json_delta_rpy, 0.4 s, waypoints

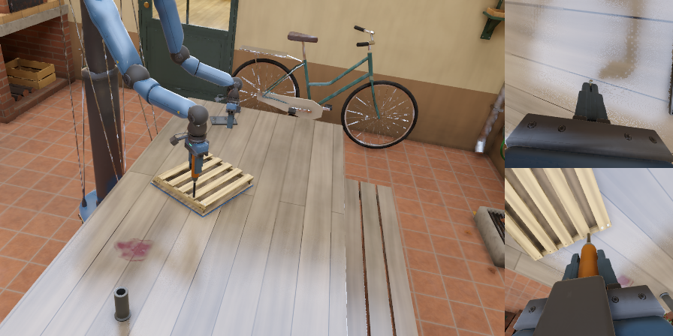R 610 -319 197, 0 0 -100, 88 -48 0, 30. L 440 321 57, 10 -33 -94, -22 91 -34, 2. Base. Camera 1273 -1474 1065, -30 79 -54, 90 42 12

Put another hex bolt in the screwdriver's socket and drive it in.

{"right": {"position": {"x": -0.4, "y": 0.0, "z": -5.3}, "rotation": {"roll": 0.0, "pitch": -0.3, "yaw": 0.0}, "grip": 0.01}, "left": {"position": {"x": 6.1, "y": -59.8, "z": 2.0}, "rotation": {"roll": -5.7, "pitch": 12.5, "yaw": 24.0}, "grip": 0.00}, "base": {"forward": 0.0, "left": 0.1, "turn_left": 0.0}}
